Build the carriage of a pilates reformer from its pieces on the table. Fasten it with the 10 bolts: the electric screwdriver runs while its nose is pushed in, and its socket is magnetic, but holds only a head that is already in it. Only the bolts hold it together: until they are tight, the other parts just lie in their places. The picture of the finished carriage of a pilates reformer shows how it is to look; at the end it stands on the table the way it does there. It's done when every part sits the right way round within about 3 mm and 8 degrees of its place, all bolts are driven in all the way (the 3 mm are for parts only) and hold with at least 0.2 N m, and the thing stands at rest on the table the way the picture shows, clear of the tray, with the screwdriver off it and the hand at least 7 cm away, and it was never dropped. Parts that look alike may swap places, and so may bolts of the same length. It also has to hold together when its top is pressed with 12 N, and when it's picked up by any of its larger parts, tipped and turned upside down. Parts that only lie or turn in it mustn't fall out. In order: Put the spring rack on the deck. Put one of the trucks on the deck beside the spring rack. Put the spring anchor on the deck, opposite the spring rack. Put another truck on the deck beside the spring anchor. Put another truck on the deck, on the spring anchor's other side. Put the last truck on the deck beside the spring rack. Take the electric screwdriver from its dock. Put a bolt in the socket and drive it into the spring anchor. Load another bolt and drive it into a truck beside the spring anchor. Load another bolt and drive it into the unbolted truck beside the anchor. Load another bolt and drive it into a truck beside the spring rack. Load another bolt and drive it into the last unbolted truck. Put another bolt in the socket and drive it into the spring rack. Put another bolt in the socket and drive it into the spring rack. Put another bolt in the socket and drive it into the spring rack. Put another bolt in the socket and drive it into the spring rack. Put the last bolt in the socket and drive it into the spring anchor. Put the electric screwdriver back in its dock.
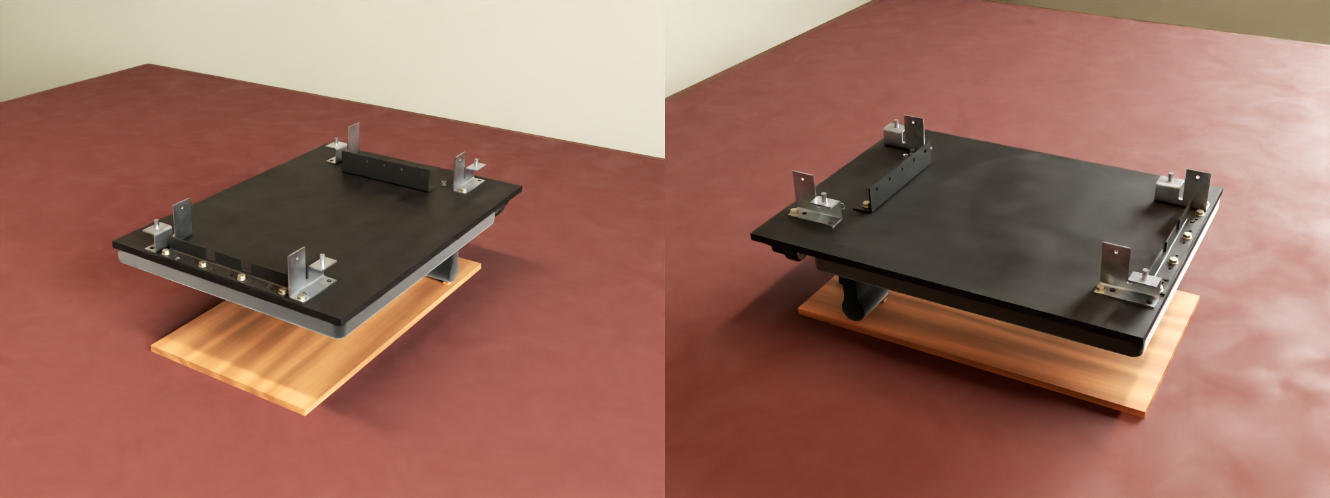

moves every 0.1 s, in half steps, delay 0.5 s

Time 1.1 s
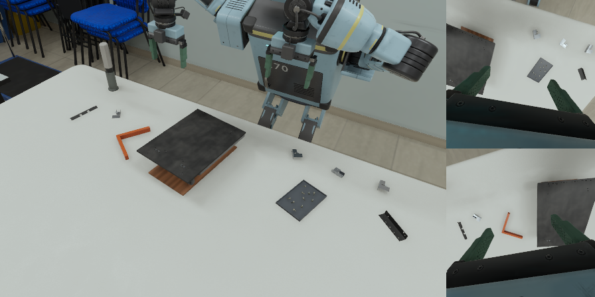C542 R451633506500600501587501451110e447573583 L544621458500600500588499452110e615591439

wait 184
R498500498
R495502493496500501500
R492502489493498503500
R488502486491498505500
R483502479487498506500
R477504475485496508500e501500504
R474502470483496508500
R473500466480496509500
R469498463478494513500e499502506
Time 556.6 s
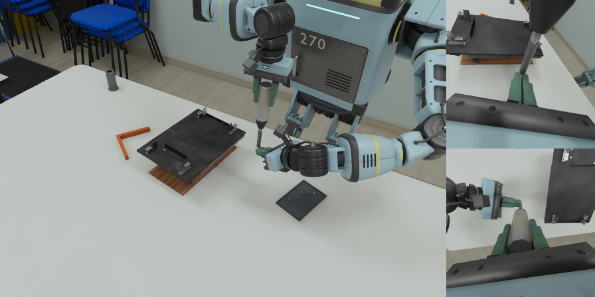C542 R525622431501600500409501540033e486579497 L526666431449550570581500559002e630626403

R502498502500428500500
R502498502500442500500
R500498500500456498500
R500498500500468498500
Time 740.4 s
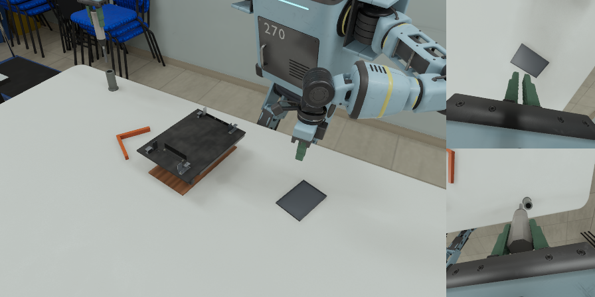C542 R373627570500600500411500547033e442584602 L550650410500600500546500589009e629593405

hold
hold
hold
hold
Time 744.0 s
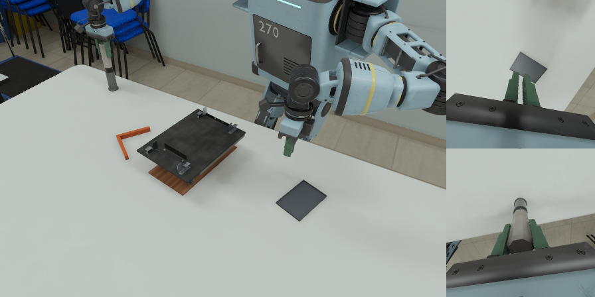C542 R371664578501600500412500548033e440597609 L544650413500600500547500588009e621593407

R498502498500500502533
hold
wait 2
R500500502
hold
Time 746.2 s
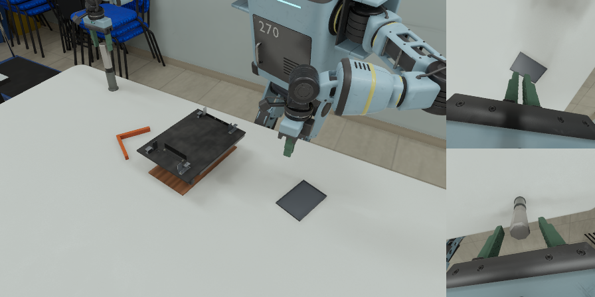C542 R370654578500600500412500548066e440594611 L544650413500600500547500588009e621593407

hold
hold
hold
hold
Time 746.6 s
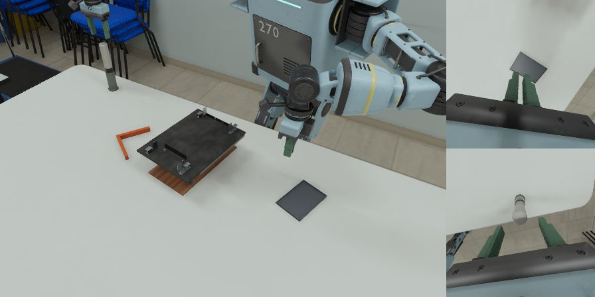C542 R370642578500600500412500548066e440590612 L544651413500600500547500588009e621593407

hold
hold
hold
hold
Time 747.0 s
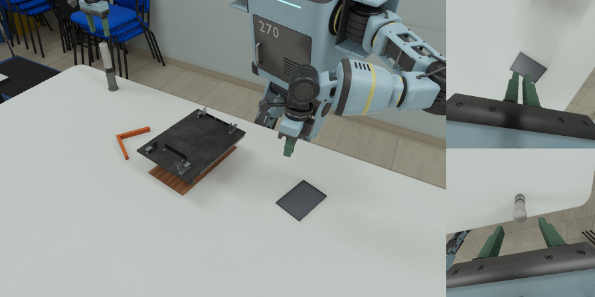C542 R370640578500600500412500548066e440590611 L544651413500600500547500588009e621593407

hold
hold
hold
hold
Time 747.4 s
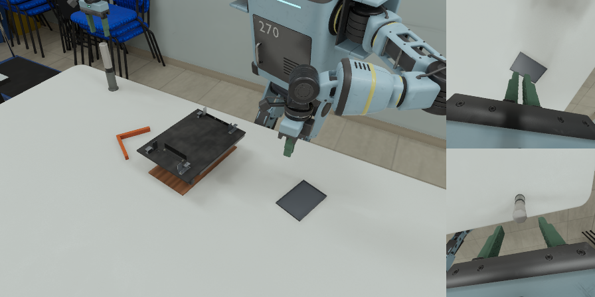C542 R370640578500600500412500548066e440590611 L544651413500600500547500588009e621593407

done
